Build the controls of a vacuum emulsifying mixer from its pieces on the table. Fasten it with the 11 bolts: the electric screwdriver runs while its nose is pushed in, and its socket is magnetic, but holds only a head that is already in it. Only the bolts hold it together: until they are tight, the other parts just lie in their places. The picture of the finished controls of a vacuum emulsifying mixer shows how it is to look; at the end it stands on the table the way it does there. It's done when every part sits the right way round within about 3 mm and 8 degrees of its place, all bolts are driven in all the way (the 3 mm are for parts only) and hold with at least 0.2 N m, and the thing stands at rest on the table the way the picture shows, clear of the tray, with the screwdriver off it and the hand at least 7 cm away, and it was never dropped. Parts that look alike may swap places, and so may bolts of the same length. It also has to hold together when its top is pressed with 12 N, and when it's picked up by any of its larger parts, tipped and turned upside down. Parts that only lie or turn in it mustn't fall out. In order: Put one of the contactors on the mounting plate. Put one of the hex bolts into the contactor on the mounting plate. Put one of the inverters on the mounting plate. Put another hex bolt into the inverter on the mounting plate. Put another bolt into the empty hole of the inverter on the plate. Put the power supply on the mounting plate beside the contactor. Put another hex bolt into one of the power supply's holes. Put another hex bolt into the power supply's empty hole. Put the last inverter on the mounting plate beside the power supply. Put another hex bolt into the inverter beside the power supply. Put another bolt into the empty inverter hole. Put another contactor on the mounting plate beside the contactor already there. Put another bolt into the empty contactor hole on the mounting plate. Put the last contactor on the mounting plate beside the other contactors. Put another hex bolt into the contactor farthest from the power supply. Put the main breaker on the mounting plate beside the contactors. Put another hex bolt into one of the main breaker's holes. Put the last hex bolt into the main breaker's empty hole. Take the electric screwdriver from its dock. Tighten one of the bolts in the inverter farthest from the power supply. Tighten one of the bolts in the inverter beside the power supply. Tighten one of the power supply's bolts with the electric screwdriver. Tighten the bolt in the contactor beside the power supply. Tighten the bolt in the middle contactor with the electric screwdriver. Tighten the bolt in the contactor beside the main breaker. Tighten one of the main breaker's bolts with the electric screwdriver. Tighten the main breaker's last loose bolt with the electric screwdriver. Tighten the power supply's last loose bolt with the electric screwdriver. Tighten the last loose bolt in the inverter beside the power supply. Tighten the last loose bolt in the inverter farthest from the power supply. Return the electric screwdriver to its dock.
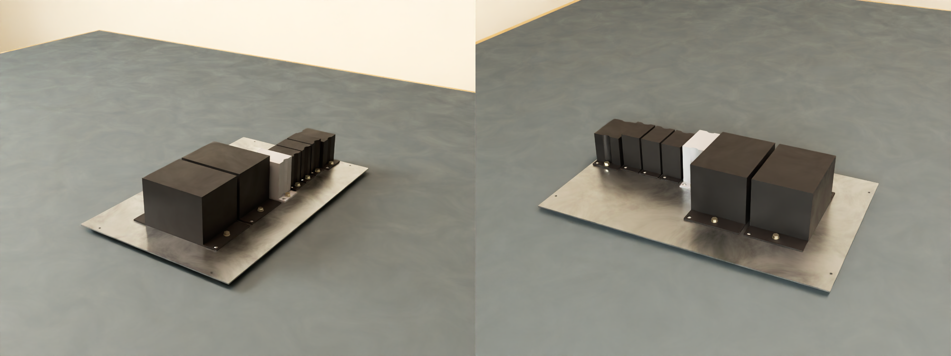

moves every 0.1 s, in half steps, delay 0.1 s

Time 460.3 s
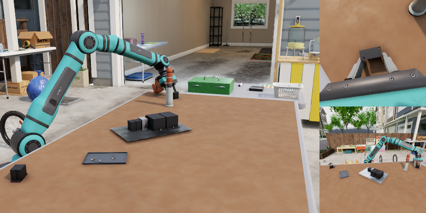C514 R520617768535586464428500431038

R497496499500500500460
R497496499500500500490
R497496499500500500490
R497496499500500500490
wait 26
R499494498
R498478496
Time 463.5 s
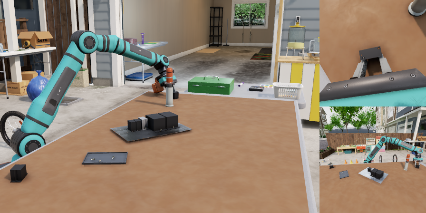C514 R520617768535586464428500431034

R498460495
R488438488503500501500
R475426483506500504500
R454418474514500511500
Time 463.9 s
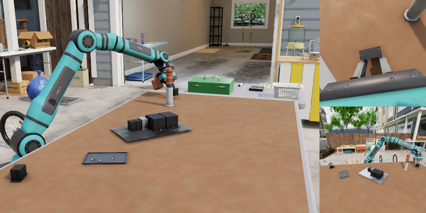C514 R518608766534587465428500431034

R437418466522500521500
R423426459527498527500
R415436456531498530500
R410446454533500531500
